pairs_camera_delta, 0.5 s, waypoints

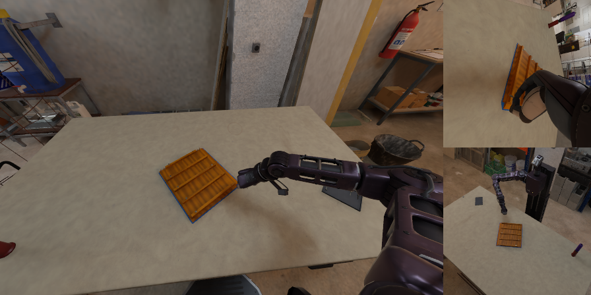R 99 149 606, 10 35 93, -96 27 0, 0, tips 15 34 90, 16 45 91, 5 37 56, -8 35 49, -18 34 45. Base. Head -5 45. Camera 634, 0 -70 -71

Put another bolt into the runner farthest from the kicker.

position x=-20 y=-6 z=+21 rotation rx=+11.9 ry=+0.3 rz=+5.5 thumb thumb_x=-1 thumb_y=+2 thumb_z=-1 index index_x=+0 index_y=-1 index_z=-1 middle middle_x=+0 middle_y=+0 middle_z=+0 ring ring_x=+0 ring_y=+0 ring_z=+0 little little_x=+0 little_y=+0 little_z=+0 | base forward=+0 left=+0 turn_left=+0.0
